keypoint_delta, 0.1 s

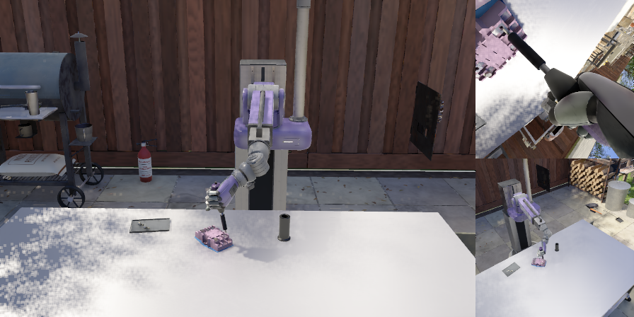R -121 707 1472, -95 27 17, -5 42 -91, 0, tips 36 65 102, 19 31 76, 6 29 74, -9 25 70, -21 27 71. Base. Camera 877, 0 35 94, 100 0 0

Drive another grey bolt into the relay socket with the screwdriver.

R500503500500502500500502500t498507496i501499477m500499496r500503482l504500480 B500500500
